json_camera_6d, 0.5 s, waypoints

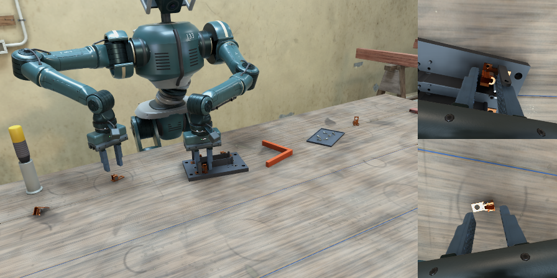R -305 82 1042, 6 92 40, -66 33 -67, 36. L -16 89 1054, 6 92 40, -97 15 -20, 26. Base. Camera 529, -6 -92 -40
{"right": {"position": [-0.305, 0.082, 1.042], "rotation": [0.745, 0.225, -0.628, -0.665, 0.333, -0.669], "gripper": 0.036}, "left": {"position": [-0.016, 0.089, 1.054], "rotation": [0.243, 0.372, -0.896, -0.968, 0.148, -0.201], "gripper": 0.026}, "base": [0.000, 0.000, 0.000]}

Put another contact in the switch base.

{"right": {"position": [-0.305, 0.081, 1.043], "rotation": [0.745, 0.224, -0.628, -0.665, 0.330, -0.670], "gripper": 0.036}, "left": {"position": [-0.018, 0.047, 1.036], "rotation": [0.233, 0.376, -0.897, -0.971, 0.141, -0.194], "gripper": 0.026}, "base": [-0.001, 0.000, 0.000]}
